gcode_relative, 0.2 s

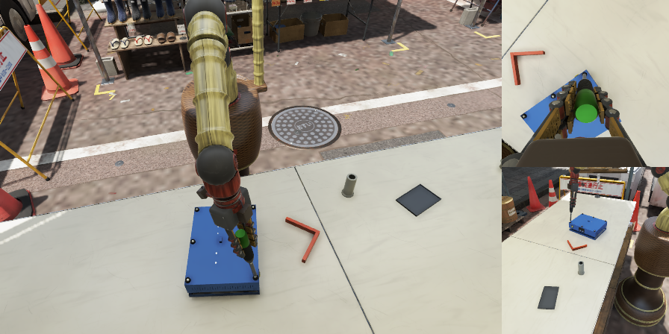R 795 -49 258, 10 13 -99, 73 -69 -2, 30. Base. Camera 1221 -98 961, -70 13 -70, 22 98 -4

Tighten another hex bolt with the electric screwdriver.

G91 G1 X0.1 Y0.3 Z-4.0 A0.0 B0.0 C0.0 S0.0
